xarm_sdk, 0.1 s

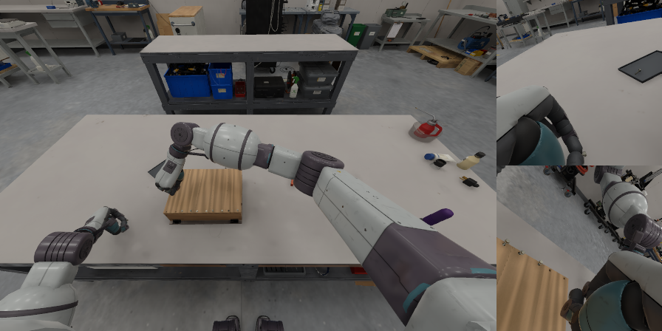R 543 321 131, 14 37 -92, -92 39 2, 0, tips 47 80 126, 30 52 79, 8 50 81. L 433 510 33, 22 -17 -96, -71 -70 -4, 0, tips 24 -50 132, 28 -67 134, 9 -55 85. Base. Head 0 50. Camera 174 0 712, 64 0 -77, 0 -100 0
right.set_servo_cartesian([543.3, 321.2, 131.2, 178.9, 23.6, -113.5])
right.set_gripper_position(0)
right.move_thumb(46.8, 79.5, 126.4)
right.move_index(30.3, 52.0, 79.3)
right.move_middle(7.9, 50.4, 80.6)
left.set_servo_cartesian([432.6, 509.8, 32.8, -177.5, -15.8, -46.1])
left.set_gripper_position(0)
left.move_thumb(24.3, -50.3, 131.7)
left.move_index(27.7, -67.1, 134.1)
left.move_middle(9.0, -54.8, 84.8)
base.move(0.0, 0.0, 0.0)
head.move(0.0, 50.1)

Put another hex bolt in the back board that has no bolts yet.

right.set_servo_cartesian([543.6, 321.3, 130.9, 179.0, 23.6, -113.4])
right.move_thumb(46.6, 80.3, 126.5)
right.move_index(30.3, 52.1, 80.0)
right.move_middle(7.9, 50.4, 80.5)
left.set_servo_cartesian([410.9, 511.2, 19.0, -177.7, -11.4, -40.6])
left.set_gripper_position(2)
left.move_thumb(24.3, -50.6, 131.8)
left.move_index(27.5, -67.1, 133.7)
left.move_middle(9.0, -54.2, 84.3)
base.move(0.1, 0.1, 0.0)
